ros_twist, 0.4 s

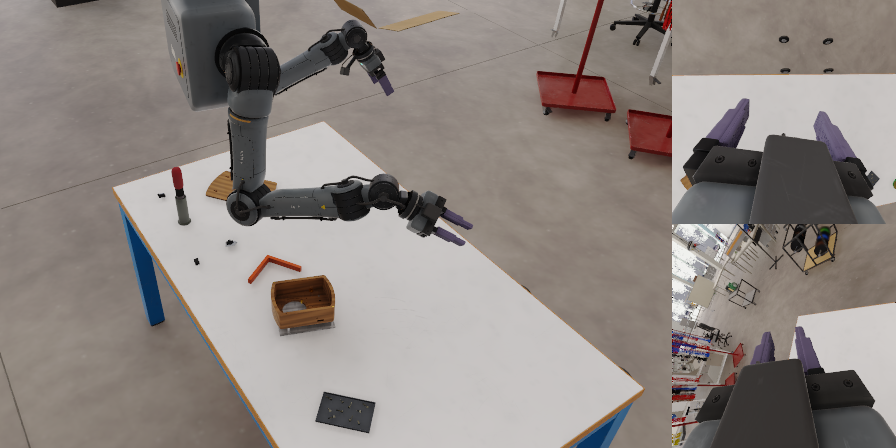R 417 -611 1316, 75 -54 -40, -66 -49 -57, 32. L 579 165 1284, 49 -8 -87, -2 -100 8, 94. Base. Camera -299 -1534 2277, 30 70 -64, 93 -37 3

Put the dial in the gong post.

right_twist: {linear: {x: -0.090, y: -0.183, z: -0.010}, angular: {x: 0.51, y: -0.14, z: -0.65}}
right_gripper: {position: 0.032}
left_twist: {linear: {x: 0.000, y: 0.000, z: 0.000}, angular: {x: 0.00, y: 0.00, z: 0.00}}
left_gripper: {position: 0.094}
cmd_vel: {linear: {x: 0.000, y: 0.000}, angular: {z: 0.000}}
